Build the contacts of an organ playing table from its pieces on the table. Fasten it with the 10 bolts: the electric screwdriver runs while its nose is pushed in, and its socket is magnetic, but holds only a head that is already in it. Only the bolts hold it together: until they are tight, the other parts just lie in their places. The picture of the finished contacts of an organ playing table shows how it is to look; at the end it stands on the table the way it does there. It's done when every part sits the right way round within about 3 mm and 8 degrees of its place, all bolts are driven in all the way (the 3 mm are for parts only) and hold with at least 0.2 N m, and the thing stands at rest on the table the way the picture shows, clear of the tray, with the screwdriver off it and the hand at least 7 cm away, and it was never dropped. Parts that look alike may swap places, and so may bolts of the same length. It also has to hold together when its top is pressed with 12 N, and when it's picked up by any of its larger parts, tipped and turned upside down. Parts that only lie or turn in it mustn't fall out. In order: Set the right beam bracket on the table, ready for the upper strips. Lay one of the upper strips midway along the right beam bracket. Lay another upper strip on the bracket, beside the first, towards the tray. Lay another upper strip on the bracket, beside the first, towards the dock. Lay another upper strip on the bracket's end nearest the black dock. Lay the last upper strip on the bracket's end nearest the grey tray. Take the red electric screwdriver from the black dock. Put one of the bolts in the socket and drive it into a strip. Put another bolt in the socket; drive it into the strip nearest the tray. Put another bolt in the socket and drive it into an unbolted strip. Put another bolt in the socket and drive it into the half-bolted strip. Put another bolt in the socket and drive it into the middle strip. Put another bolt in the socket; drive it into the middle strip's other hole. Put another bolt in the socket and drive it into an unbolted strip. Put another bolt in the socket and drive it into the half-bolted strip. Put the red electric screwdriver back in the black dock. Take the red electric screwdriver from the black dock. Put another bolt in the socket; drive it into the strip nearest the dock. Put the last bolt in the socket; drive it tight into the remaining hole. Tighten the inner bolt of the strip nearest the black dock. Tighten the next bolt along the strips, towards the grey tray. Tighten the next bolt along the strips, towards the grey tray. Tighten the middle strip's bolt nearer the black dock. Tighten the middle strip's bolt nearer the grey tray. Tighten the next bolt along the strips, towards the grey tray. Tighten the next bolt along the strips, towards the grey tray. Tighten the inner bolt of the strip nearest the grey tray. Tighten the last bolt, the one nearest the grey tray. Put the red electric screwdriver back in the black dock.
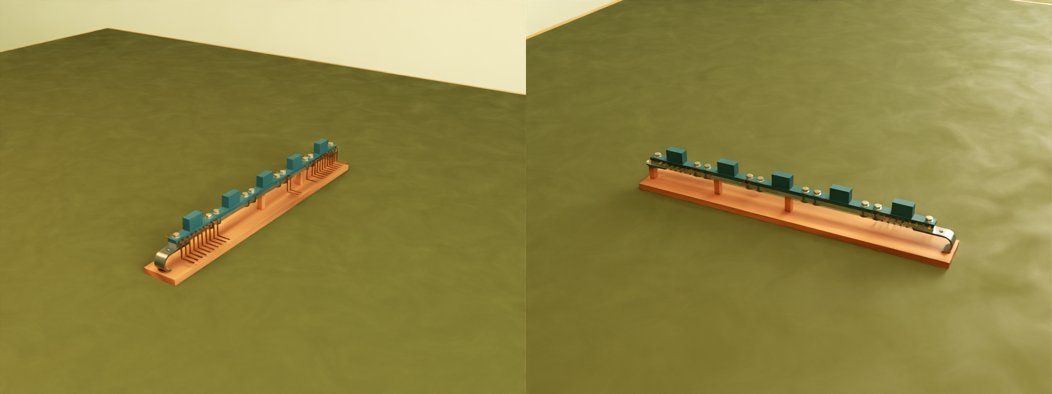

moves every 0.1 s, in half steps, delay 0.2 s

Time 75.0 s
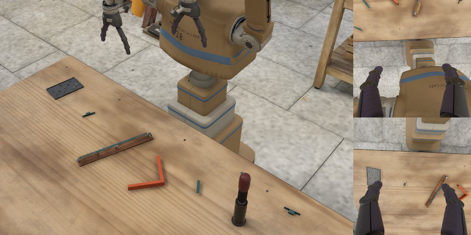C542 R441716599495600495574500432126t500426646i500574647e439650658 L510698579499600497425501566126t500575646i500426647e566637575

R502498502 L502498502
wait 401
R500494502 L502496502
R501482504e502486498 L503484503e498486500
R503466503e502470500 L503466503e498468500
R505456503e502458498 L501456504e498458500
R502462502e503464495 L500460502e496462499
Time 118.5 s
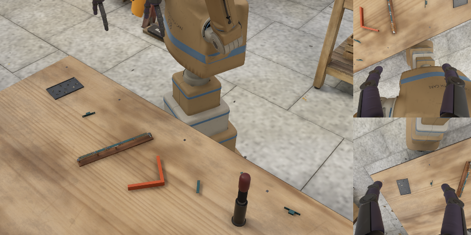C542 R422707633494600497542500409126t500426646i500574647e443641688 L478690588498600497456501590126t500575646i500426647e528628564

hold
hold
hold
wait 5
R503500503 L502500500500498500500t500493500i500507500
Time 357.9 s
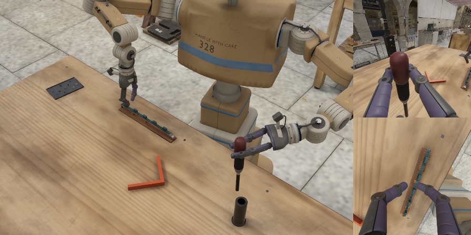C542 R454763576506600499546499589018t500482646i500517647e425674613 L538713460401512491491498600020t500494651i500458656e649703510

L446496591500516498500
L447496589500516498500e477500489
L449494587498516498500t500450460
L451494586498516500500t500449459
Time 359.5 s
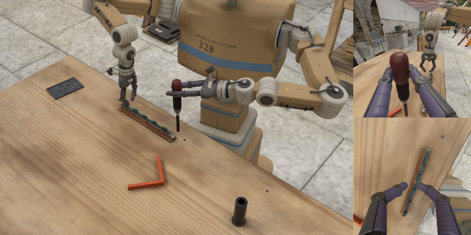C542 R454764576506600499546499589018t500482646i500517647e425674613 L497713530406511531531499595020t500494651i500458656e621709502

Lt500450460
Lt500449459
Lt500450460
Lt500449459
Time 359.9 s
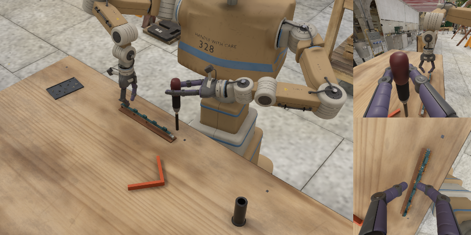C542 R454764576506600499546499589018t500482646i500517647e425674613 L496713531406510532532498595020t500494651i500458656e620710502

Lt500450460
Lt500449459 B500498499
Lt500450460 B498490497
Lt500449459 B495478493
Lt500450460 B493466489
Lt500449459 B490454485
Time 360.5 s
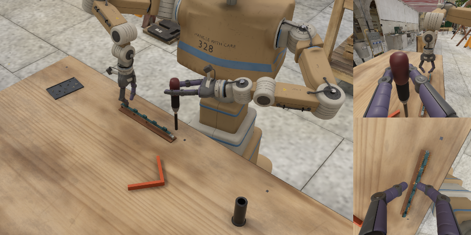C542 R452763578505600499546499589018t500482646i500517647e423674615 L495713532406510532532498595020t500494651i500458656e619710503

Lt500450460 B489447483
Lt500449459 B487442481
Lt500450460 B487441481
L504496501t500449459 B487442481
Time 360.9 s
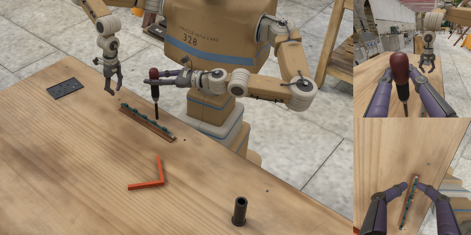C542 R435764596506600498550499586018t500482646i500517647e410674632 L475713549407510536536498593020t500494651i500458656e600710512

Lt500450460 B489447483
Lt500449459 B491456486
Lt500450460 B493468489
Lt500449459 B496480493
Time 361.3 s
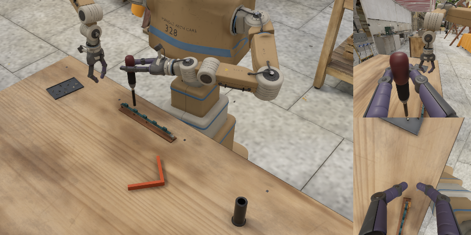C542 R416764618506600498555499584018t500482646i500517647e393674655 L454713569409511541541498591020t500494651i500458656e577710525

Lt500450460
Lt500449459
Lt500450460
Lt500449459i500570481
